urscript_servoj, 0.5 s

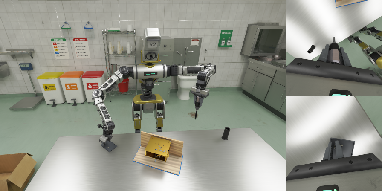R joints 47 50 -77 75 55 -82 147, 405 -410 779, -16 -33 -93, -90 43 0, 10. L joints 109 61 -99 103 100 -95 -9, 428 301 1113, 0 0 -100, -77 -64 0, 33. Torso joints 490. Base. Camera 1336 -185 1650, -89 9 -44, 10 99 0
servoj([0.8208, 0.8798, -1.3422, 1.3146, 0.9575, -1.4233, 2.5595]) # right
rq_move(233) # right
servoj([1.9032, 1.0721, -1.7359, 1.8000, 1.7536, -1.6658, -0.1506]) # left
rq_move(179) # left
set_torso([0.490])
set_base([0.000, 0.000, 0.0000])

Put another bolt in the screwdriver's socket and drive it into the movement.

servoj([0.8196, 0.8757, -1.3418, 1.3023, 0.9639, -1.4205, 2.5491]) # right
rq_move(255) # right
servoj([1.9053, 1.0706, -1.7345, 1.7990, 1.7552, -1.6687, -0.1499]) # left
rq_move(202) # left
set_base([0.000, 0.000, -0.0003])
